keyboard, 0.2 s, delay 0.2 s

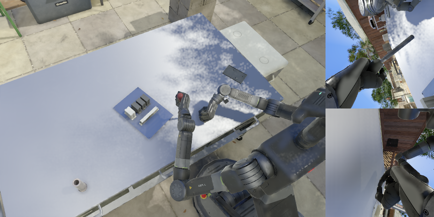R 270 1220 647, -81 58 -8, 8 -2 -100, 0, tips 18 39 106, 20 51 108, 6 45 63, -10 43 56, -22 42 51. L 112 1063 695, -64 30 71, -70 16 -70, 0, tips 35 -63 103, 20 -36 70, 5 -35 70, -9 -30 65, -21 -29 64. Base. Camera 1244, 4 87 50, 100 -4 0

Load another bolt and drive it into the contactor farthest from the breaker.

R> f5 L> d13 f17 s1 e1 middle 1 0 0
